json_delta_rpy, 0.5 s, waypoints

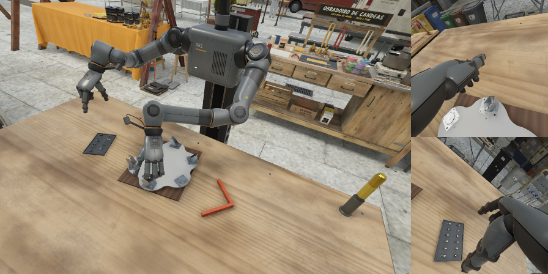R 560 -330 207, 0 1 -100, 100 0 0, 70, tips 16 -12 122, 29 105 124, 6 44 75, -13 40 66. L 668 34 105, 13 -17 -98, -64 -77 4, 0, tips 67 -95 79, 27 -81 105, 6 -85 111, -16 -79 106. Camera 1036 405 690, -72 -30 -63, -46 88 11

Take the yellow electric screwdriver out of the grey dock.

{"right": {"position": {"x": 0.0, "y": -0.1, "z": 0.0}, "grip": 0.46, "thumb": {"thumb_x": 1.0, "thumb_y": 18.5, "thumb_z": -4.7}, "index": {"index_x": -1.2, "index_y": -17.4, "index_z": -2.5}, "middle": {"middle_x": 0.0, "middle_y": 0.0, "middle_z": 0.1}, "ring": {"ring_x": -0.3, "ring_y": 0.8, "ring_z": -0.4}}, "left": {"position": {"x": 0.2, "y": 1.1, "z": 26.1}, "thumb": {"thumb_x": 0.0, "thumb_y": 0.3, "thumb_z": -0.4}, "index": {"index_x": -0.1, "index_y": 0.7, "index_z": 0.3}, "middle": {"middle_x": 0.0, "middle_y": 0.2, "middle_z": 0.2}, "ring": {"ring_x": -0.3, "ring_y": -0.1, "ring_z": 0.1}}}
